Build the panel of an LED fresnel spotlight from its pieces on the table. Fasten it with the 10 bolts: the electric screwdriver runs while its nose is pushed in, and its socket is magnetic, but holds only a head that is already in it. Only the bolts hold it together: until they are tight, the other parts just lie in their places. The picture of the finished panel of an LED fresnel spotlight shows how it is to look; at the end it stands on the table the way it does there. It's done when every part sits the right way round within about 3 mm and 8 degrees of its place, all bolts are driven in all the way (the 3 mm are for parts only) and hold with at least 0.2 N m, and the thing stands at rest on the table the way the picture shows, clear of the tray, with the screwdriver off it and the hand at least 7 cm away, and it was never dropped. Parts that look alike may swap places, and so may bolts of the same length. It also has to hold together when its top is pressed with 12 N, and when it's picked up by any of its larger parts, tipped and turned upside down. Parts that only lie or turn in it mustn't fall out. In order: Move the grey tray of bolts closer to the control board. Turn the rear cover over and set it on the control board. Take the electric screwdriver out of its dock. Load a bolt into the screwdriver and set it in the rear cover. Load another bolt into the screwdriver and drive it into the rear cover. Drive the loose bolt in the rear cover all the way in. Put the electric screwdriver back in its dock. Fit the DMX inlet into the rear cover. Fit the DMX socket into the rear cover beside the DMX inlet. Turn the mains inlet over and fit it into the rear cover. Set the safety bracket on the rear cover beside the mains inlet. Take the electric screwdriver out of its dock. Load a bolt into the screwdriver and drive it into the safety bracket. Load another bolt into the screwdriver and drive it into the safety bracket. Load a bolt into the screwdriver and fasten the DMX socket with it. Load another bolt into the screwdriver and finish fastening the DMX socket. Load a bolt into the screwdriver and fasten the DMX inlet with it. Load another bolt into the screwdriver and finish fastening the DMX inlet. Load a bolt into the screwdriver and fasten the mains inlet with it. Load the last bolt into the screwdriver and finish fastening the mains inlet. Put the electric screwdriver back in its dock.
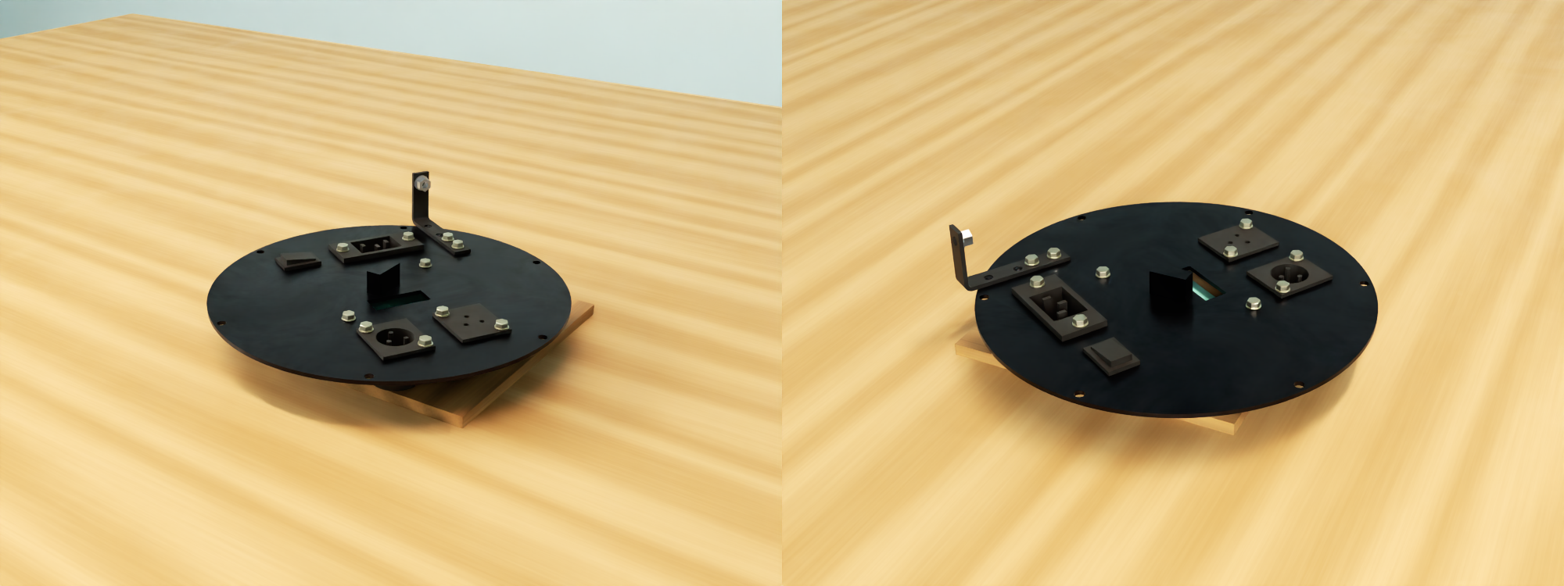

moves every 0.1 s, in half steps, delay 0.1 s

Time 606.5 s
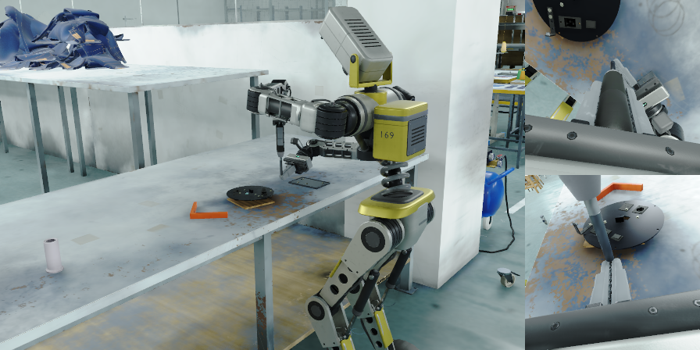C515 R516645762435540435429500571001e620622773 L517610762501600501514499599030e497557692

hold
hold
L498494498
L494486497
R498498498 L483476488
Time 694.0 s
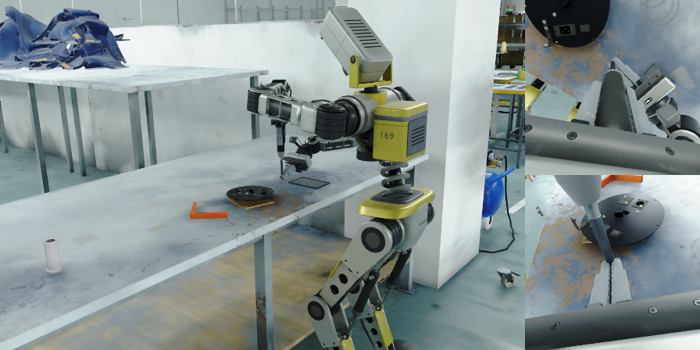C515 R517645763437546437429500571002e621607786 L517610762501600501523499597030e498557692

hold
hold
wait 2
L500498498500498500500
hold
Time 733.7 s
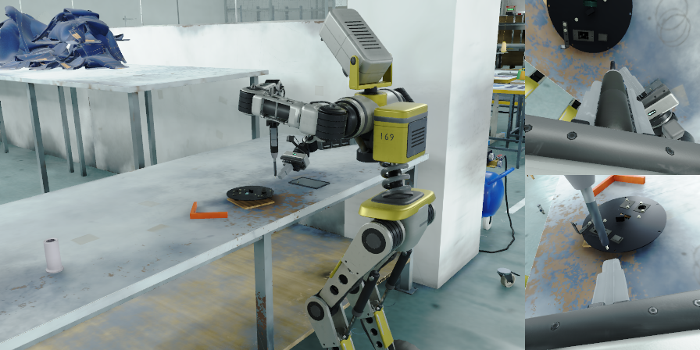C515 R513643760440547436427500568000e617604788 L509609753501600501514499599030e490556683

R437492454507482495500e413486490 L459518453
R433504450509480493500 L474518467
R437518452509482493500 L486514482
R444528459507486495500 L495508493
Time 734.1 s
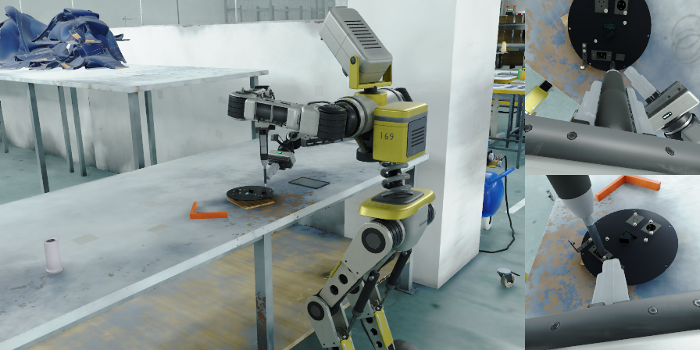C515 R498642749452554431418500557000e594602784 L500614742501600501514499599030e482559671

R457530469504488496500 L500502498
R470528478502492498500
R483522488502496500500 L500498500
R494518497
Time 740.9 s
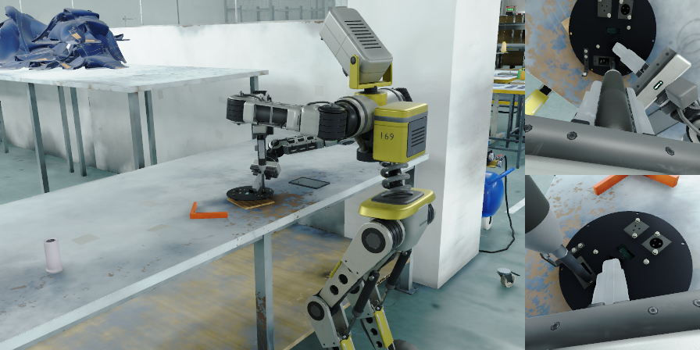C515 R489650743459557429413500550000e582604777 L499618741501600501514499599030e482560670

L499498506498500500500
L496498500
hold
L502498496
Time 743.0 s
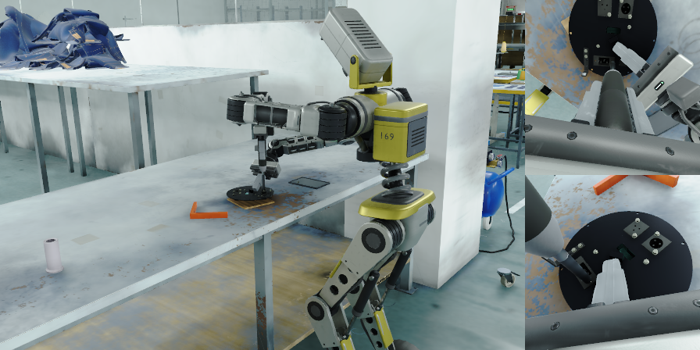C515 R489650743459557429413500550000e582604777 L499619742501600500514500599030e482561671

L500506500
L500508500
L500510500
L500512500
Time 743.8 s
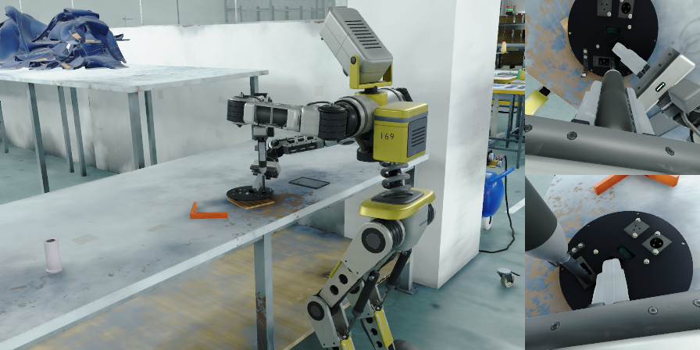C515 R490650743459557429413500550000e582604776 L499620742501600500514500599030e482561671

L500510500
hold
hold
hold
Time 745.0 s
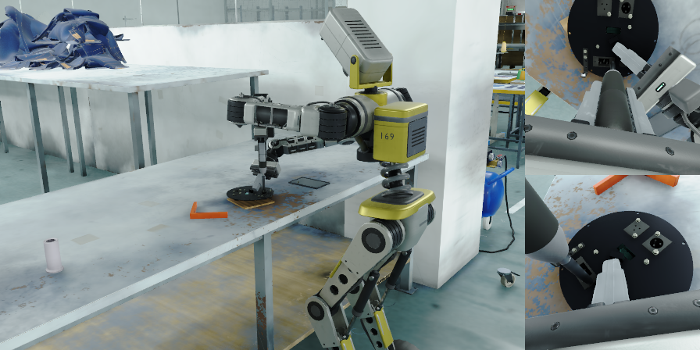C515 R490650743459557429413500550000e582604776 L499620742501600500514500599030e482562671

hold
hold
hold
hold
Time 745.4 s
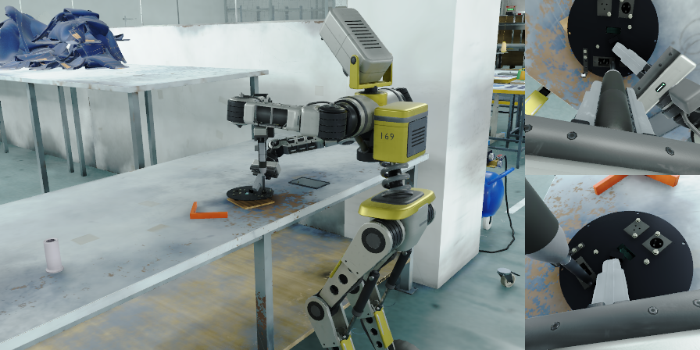C515 R490650743459557429413500550000e582604776 L499620742501600500514500599030e482562671

L500510500
hold
hold
hold
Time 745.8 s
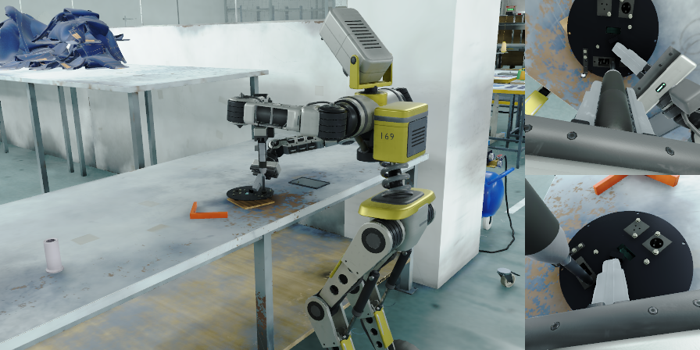C515 R490650743459557429413500550000e582604776 L499620742501600500514500599030e482562671

L500510498
hold
hold
L500510500
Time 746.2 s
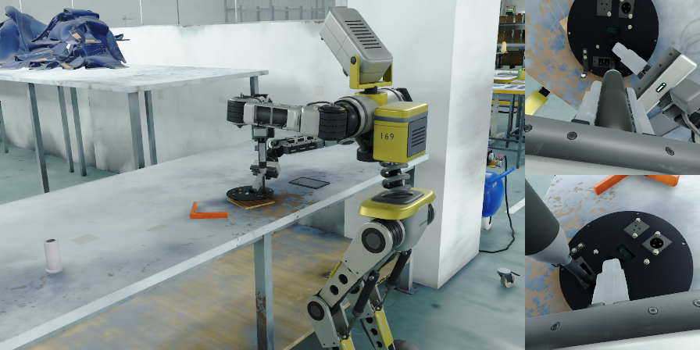C515 R490650743459557429413500550000e582604776 L499620742501600501514499599030e482562671

hold
hold
hold
hold
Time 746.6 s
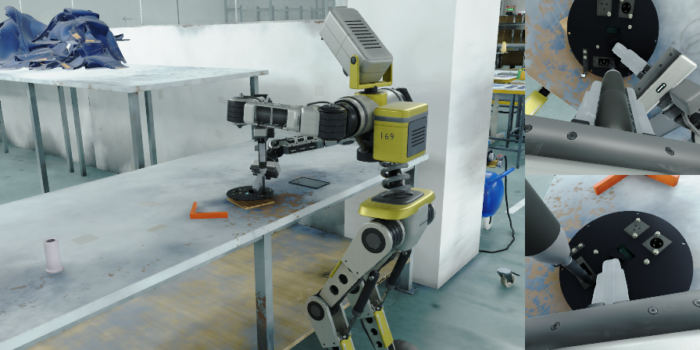C515 R490650743459557429413500550000e582604776 L499621742501600500514499599030e482562671

L500510500
hold
hold
hold
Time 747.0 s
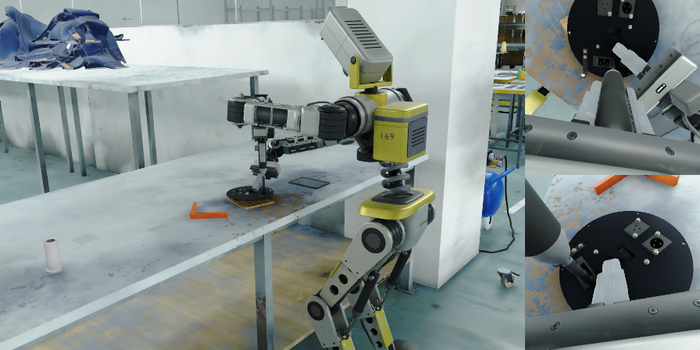C515 R490650743459557429413500550000e582604776 L499621742501600500513500599030e482562671

hold
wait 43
L500508500
L500504500
L500498500
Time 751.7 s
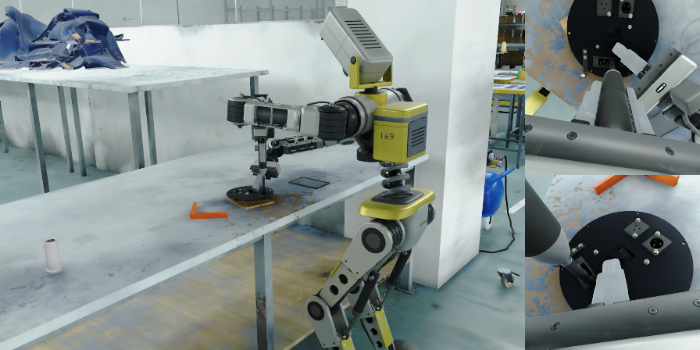C515 R490650743459557429413500550000e582604776 L499621742501600500514500599030e482562671

L500492500
L500488500
L500480500
L500476500
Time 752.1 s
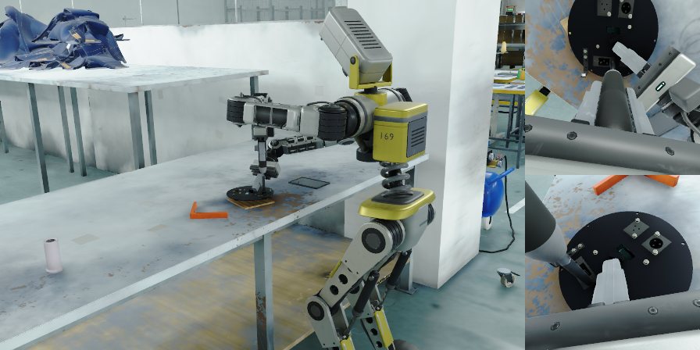C515 R489650743459557429413500550000e582604777 L499618742501600500514499599030e482561671

L498484500
R502502500 L498488498
R502496500 L500486498
R505486507499504494514 L504478496
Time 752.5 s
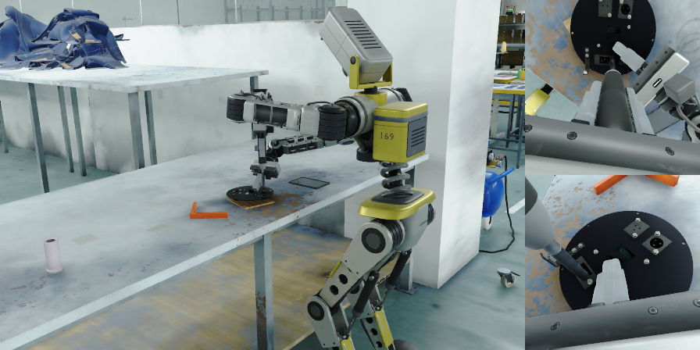C515 R490650743460557429413500550000e582604777 L499615741501600500514500599030e482560671

R512472518496512485510 L507468493
R523468531491520475500 L511460493
R533466544484530462500 L518458502
R542468555482540450500 L528464521
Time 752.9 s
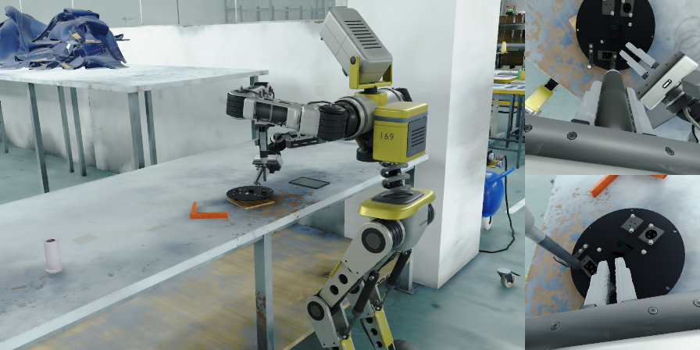C515 R493644748460560431421515559010e586601781 L500608740501600500514499599030e482557670

R549472566479548441500 L541474545
R548478568477554437500 L551482564
R547484564477556437500 L554490575
R546486558477558439500 L546498570
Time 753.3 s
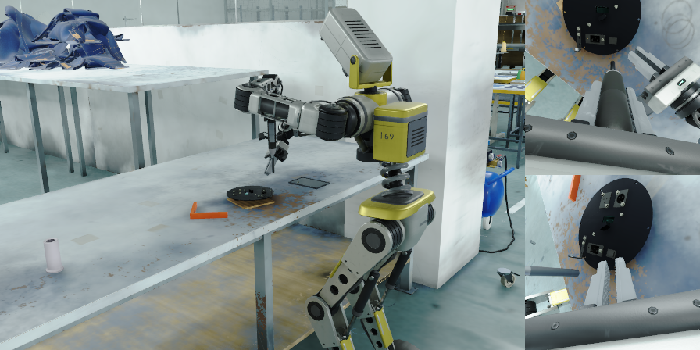C515 R503639762463567435463553576010e594593789 L510603751501600500514500599030e488554680

R546490554479560439500 L534502556
R545494548481560439500 L520502537
R541496545481562441500 L508500517
R539500541481564443500
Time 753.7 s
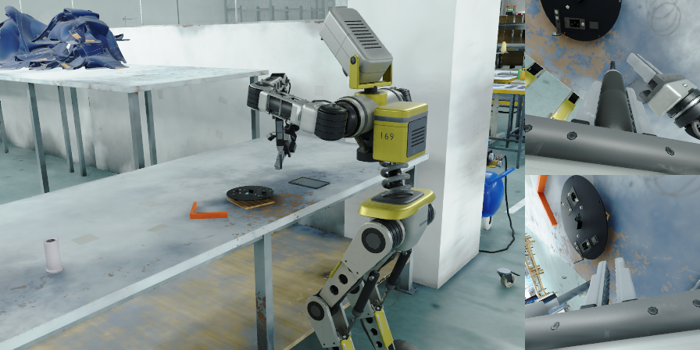C515 R513637773466573441525568569010e601586793 L516604762501600500514500599030e498554692

R540506537483564444500
R539512531484566446500
R537516529484568448500
R537520525484568448500e517478506
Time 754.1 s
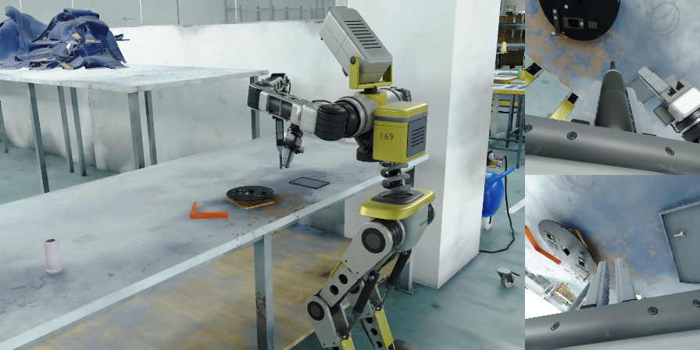C515 R523639782470580448582549528010e608580796 L516604762501600500514500599030e498554692

R534522520486570450500
R530524516488570452500
R529530511489566454500
R525530509492558463500
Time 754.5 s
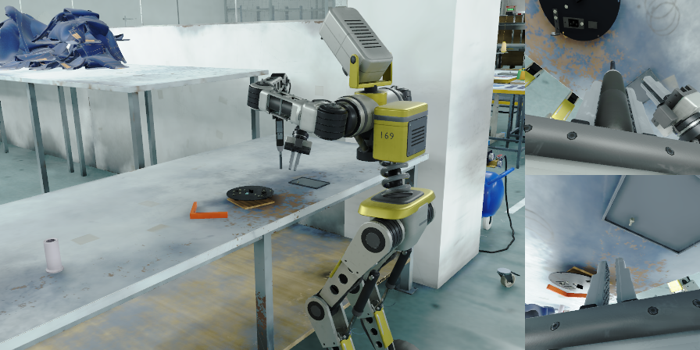C515 R529643785474584453596520483010e611577797 L516604762501600500514500599030e498554692

R520528504493546471500
R514524504496532481500
R506520501499516490500
R504514500498506496500
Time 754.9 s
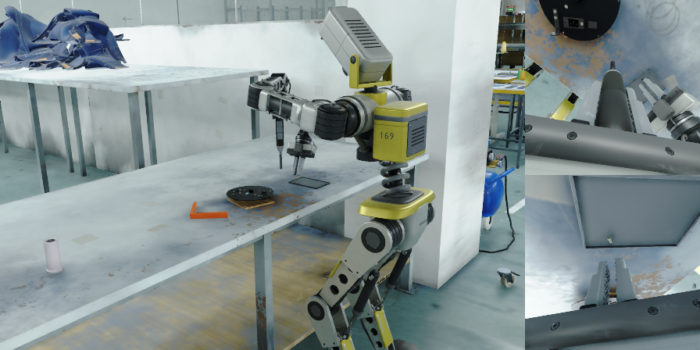C515 R533650786477588458588501453010e612577797 L516604762501600500514500599030e498554692

hold
hold
hold
hold
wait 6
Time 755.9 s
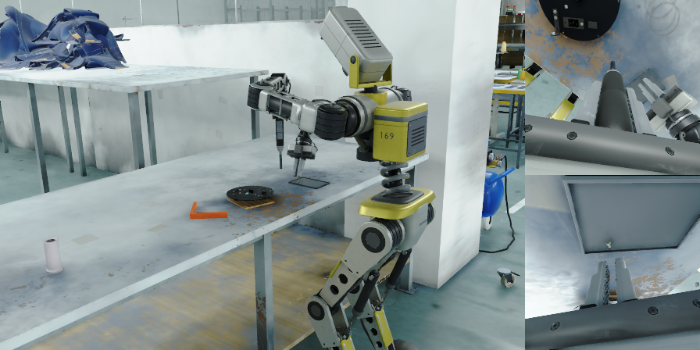C515 R533651787477587457588500452010e612577797 L516604762501600500514500599030e498554692

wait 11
R500504500500502500500
R500510500
R500516500500502500500
R500522498500504500500
R500524498500504500500
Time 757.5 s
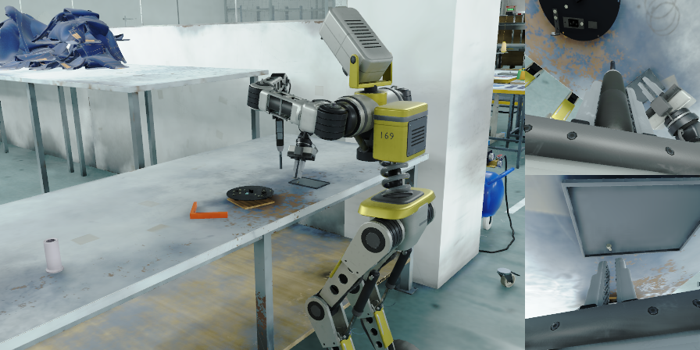C515 R533652787476587458587500451010e612578797 L516604762501600500514500599030e498554692

R500520500
R500514500
R500508500
R500504502
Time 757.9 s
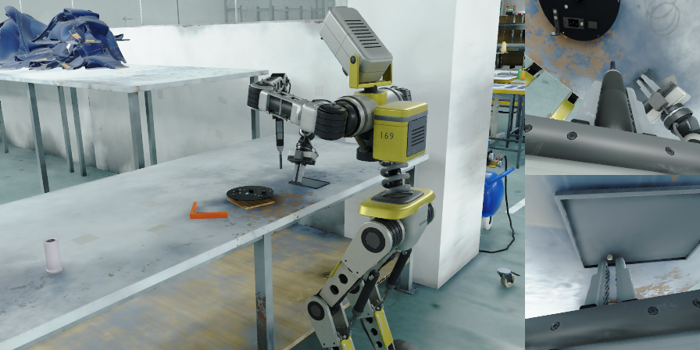C515 R533657786476587458587500450010e611580796 L516604762501600500514500599030e498554692

hold
hold
R500502502502502500490
hold
hold
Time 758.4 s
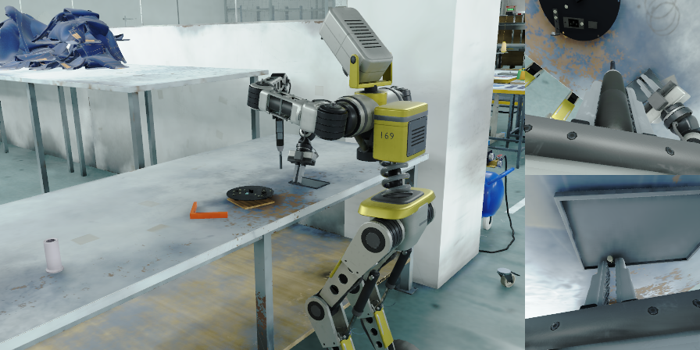C515 R533657786475587458586500449001e611580796 L516604762501600500514500599030e498554692

hold
hold
R502502500
R504500502
R505500505
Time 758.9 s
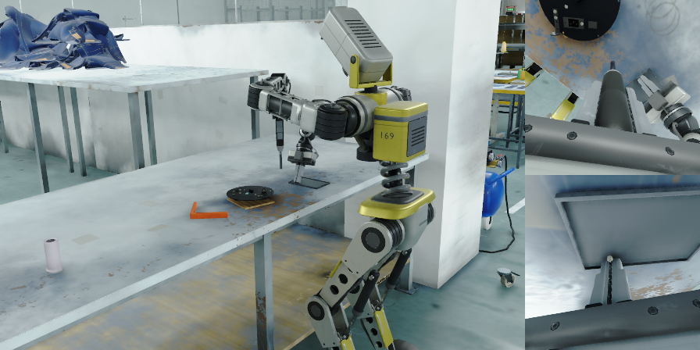C515 R533657787475588459586501449002e612580797 L516604762501600500514500599030e498554692

R507500507
R507498507
R507500507
R504500504
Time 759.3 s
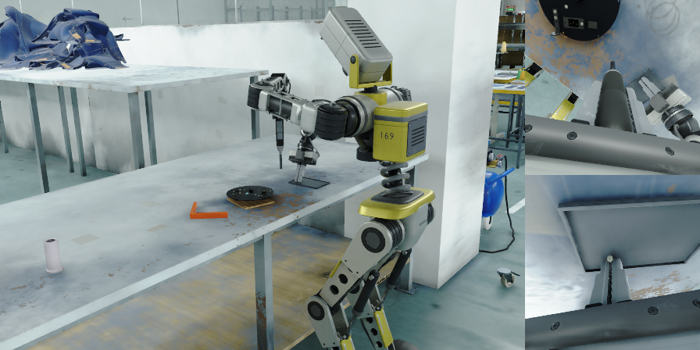C515 R534657788475588459586500449002e613580797 L516604762501600500514500599030e498554692

R502500502500500500515
R500500500500500500506
R500502500500500498500
R500502502506500497500
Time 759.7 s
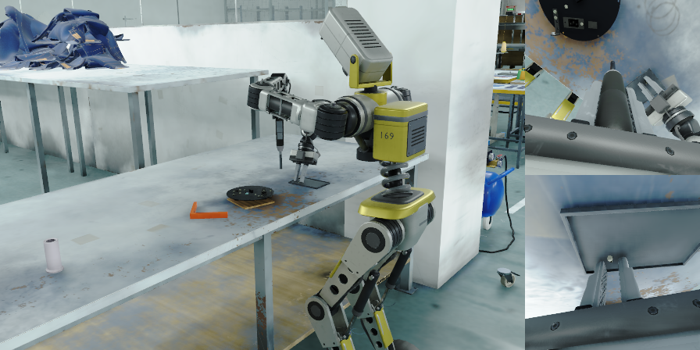C515 R535657789475588459586500449006e613580797 L516604762501600500514500599030e498554692

R500502500513500493500
R500502500522500488500
R500502500528500483500
R500504502526500483500
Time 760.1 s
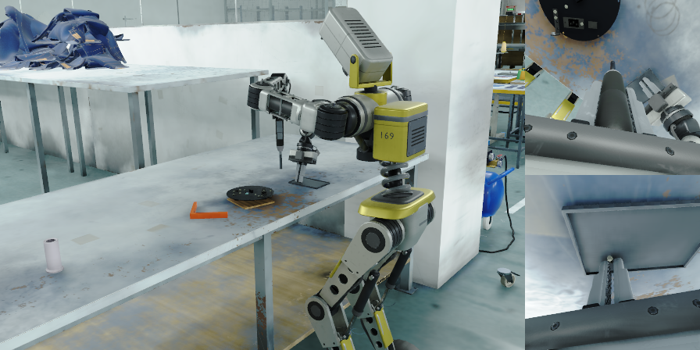C515 R535657789482594470586500449006e610576797 L516604762501600500514500599030e498554692

R500504500522500486500
R500502500515500492500
R500504500e488488499
R500502500502500498500
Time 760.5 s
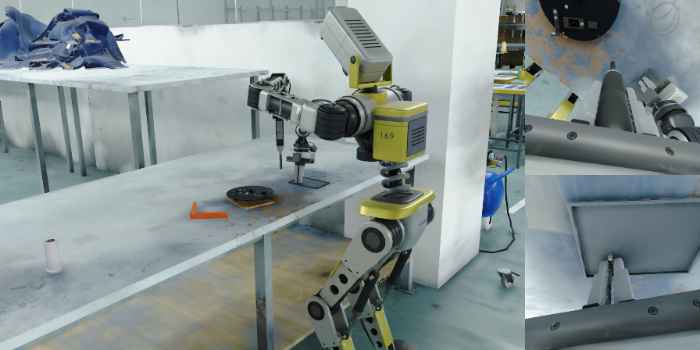C515 R535658789490598483586500449006e606574797 L516604762501600500514500599030e498554692

hold
hold
R500502500498500500494
hold
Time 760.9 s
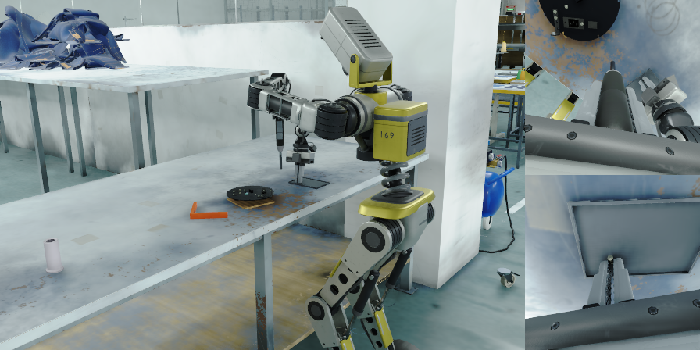C515 R535658789491598484586500449006e605572796 L516604762501600500514500599030e498554692

hold
hold
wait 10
R500496500500498502500
R500488500500496502500
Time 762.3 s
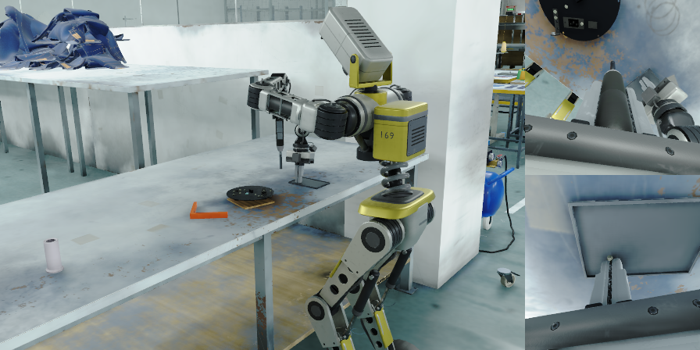C515 R535658789491598484586500449002e605572796 L516604762501600500514500599030e498554692

R496476498499488506500
R495470491497476512500
R493468487496458520500
R490468485495442528500
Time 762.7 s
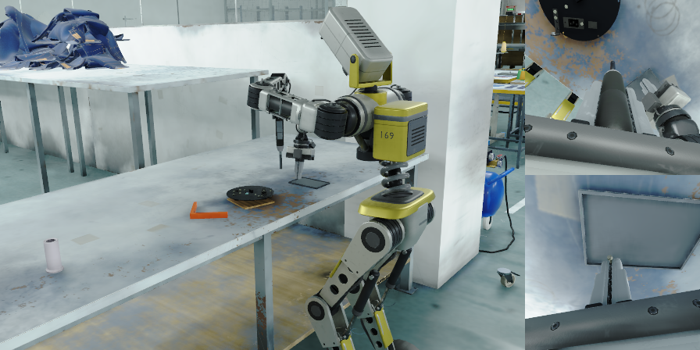C515 R534653788487597481592505462002e607571797 L516604762501600500514500599030e498554692

R488470480496430536500
R486474478499426542500
R486478478503424547500
R486482478504424549500
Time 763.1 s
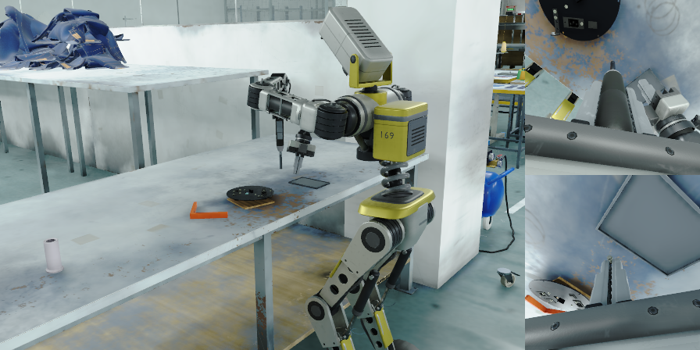C515 R531646784473591468594532512002e614573798 L516604762501600500514500599030e498554692

R486486478508428553500
R484488478512430556500
R486490478515432558500
R486492478517434560500
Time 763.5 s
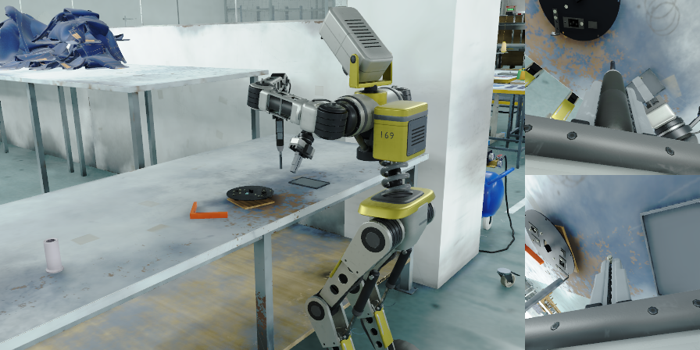C515 R528643779460580456555560558002e619579797 L516604762501600500514500599030e498554692

R486494478519438563500
R488496480520442565500
R488500480524446567500
R486504480528448568500
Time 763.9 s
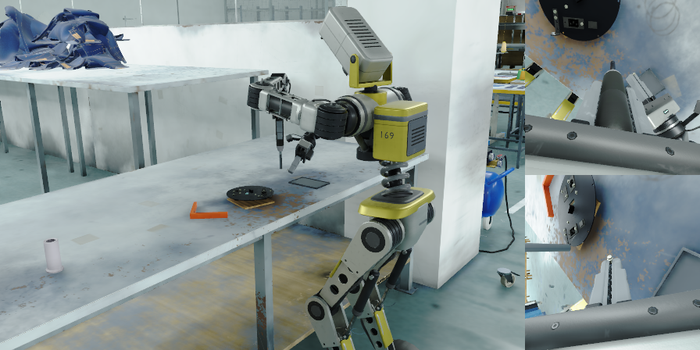C515 R525642774446563444485558580002e624589795 L516604762501600500514500599030e498554692

R486506478530452570500
R489506477530456570500
R485506474529464564500
R481506474524472553500e494536485
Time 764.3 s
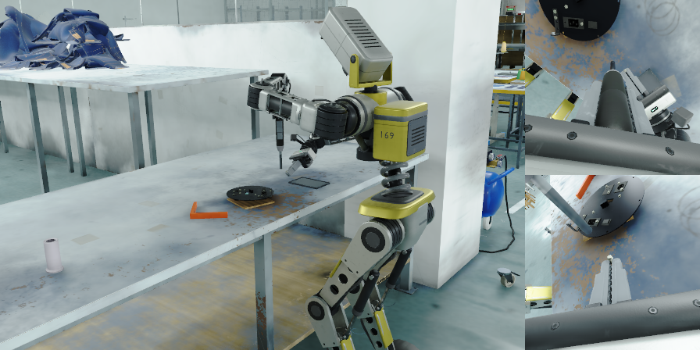C515 R523643769439548437442526577002e625597792 L516604762501600500514500599030e498554692

R477506473518482538500
R477504473511490523500
R481500478505496511500
R488500486
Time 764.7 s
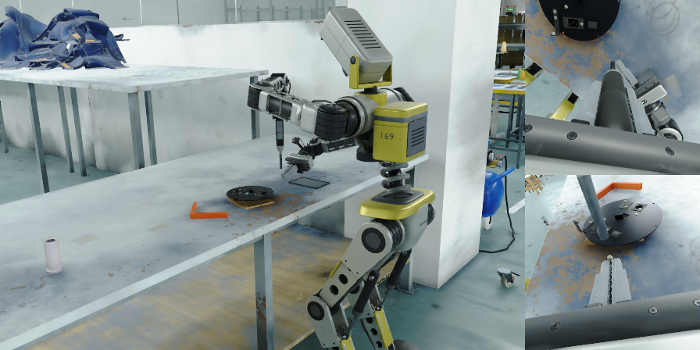C515 R518644764435539435429501571002e623604789 L516604762501600500514500599030e498554692

R493502493
hold
R500500500
hold
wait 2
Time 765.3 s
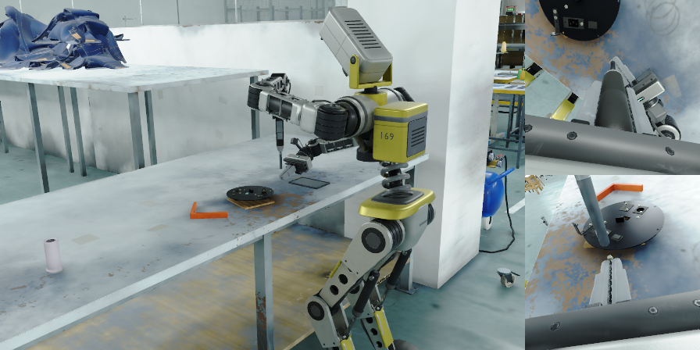C515 R516645762435539435429501571002e621604788 L516604762501600500514500599030e498554692

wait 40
L500502500
L500510500
L498518502
L498522504
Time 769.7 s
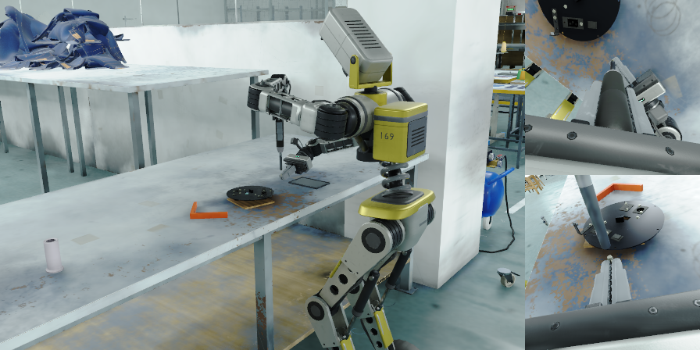C515 R516645762435539435429501571002e621604788 L516606762501600500514500599030e498554692

L500520504
L500514502
L498506500
R500498500 L500502500
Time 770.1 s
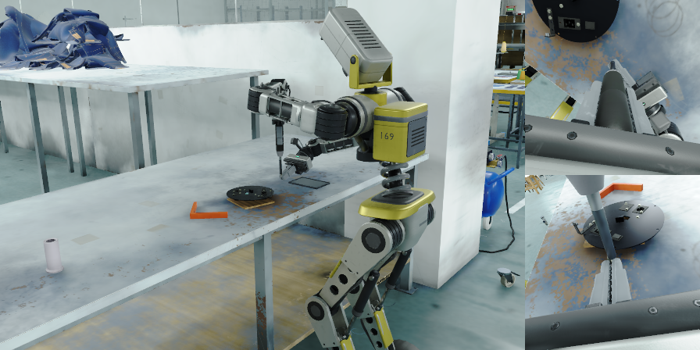C515 R516645762435539435429501571002e621604788 L516609763501600500514500599030e498557692

L500502500
hold
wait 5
L502502496
L505500495
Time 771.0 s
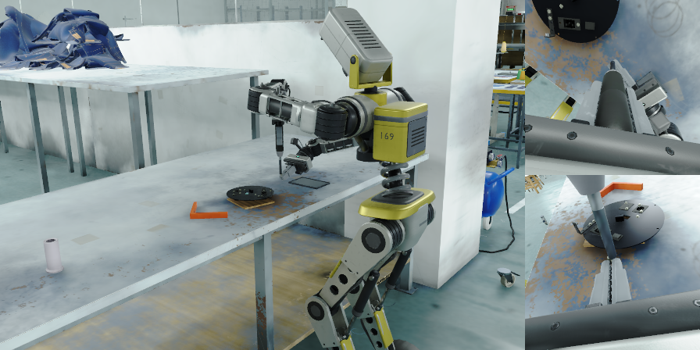C515 R516645762435540435429501571002e621604788 L516610763501600500514499599030e498557692

L507500495
L507502495
L502502496
L498502498
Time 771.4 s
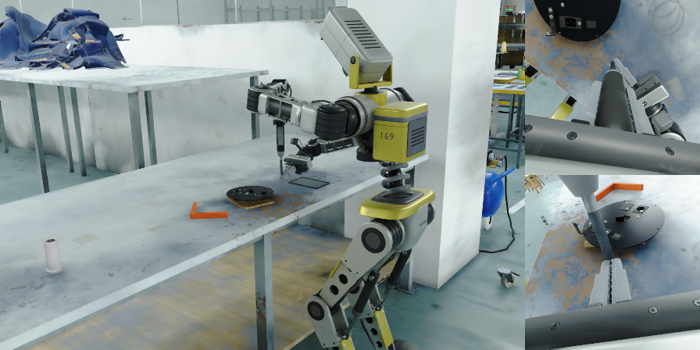C515 R516645762435540435429501571002e621604788 L517610762501600501514499599030e497556692

L498500500
L498500502
L498500504
L498502504
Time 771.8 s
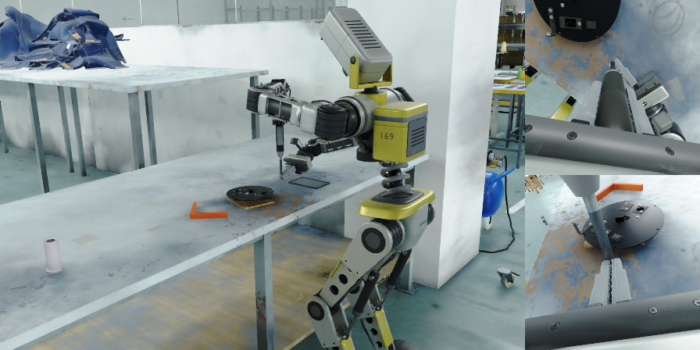C515 R516645762435540435429501571002e621604788 L516609762502600500514499599030e497557692

L502502504
L504502504
L505500505
L504500502502510500500
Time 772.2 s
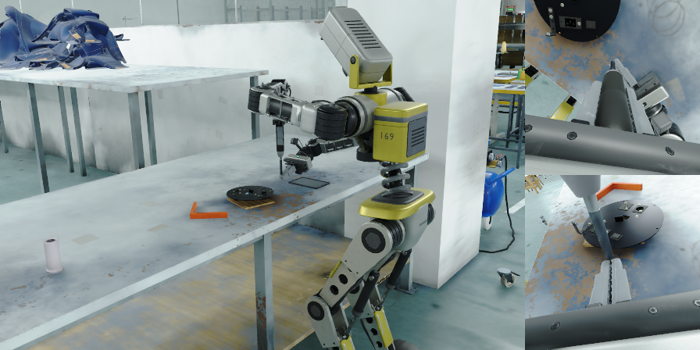C515 R516645763435540435429501571002e621604788 L517610763501600499514501599030e499557693

L504500498504550498500
L502500496502592498500
L500502498502612498500
L498502500500616498500
